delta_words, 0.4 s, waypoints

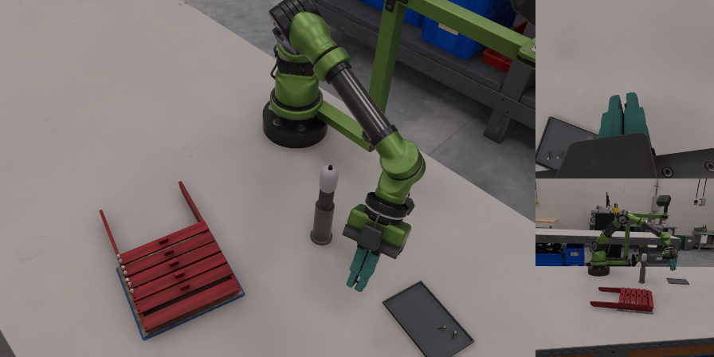R 151 773 487, -27 85 -45, -85 1 53, 6. Camera 910, 0 73 68, 100 0 0

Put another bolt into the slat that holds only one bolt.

R left 158 up 41 away 23 cw 13 close 6
